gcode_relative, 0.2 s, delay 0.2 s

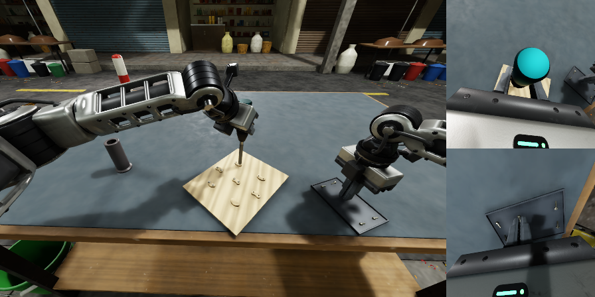R 423 -307 15, 0 0 -100, -95 -30 1, 2. L 531 -33 144, 58 -41 -71, -57 -82 0, 35. Base. Camera 127 4 380, 79 4 -61, 5 -100 0

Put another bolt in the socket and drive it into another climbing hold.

T1 G91 G1 X0.0 Y0.0 Z0.0 A0.0 B0.0 C0.0 S4.9
T2 G91 G1 X0.0 Y0.0 Z0.0 A0.0 B0.0 C0.0 S0.0
